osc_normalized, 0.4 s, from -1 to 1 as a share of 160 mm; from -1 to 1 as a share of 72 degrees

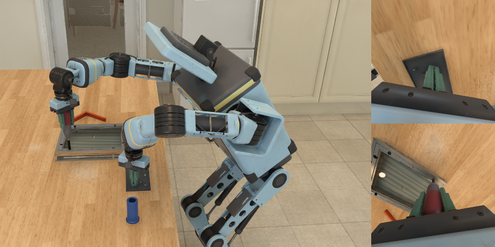R 647 -226 171, -1 -1 -100, 86 50 -1, 35. L 441 43 15, 0 0 -100, 73 -69 0, 2. Base. Camera 808 1388 1043, -35 -81 -48, -93 38 4

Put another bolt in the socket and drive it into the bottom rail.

[-0.001, -0.001, 0.072, 0.000, 0.000, 0.000, 0.55, -0.003, -0.004, 0.079, 0.001, -0.001, -0.007, 0.95, 0.000, 0.000, 0.000]
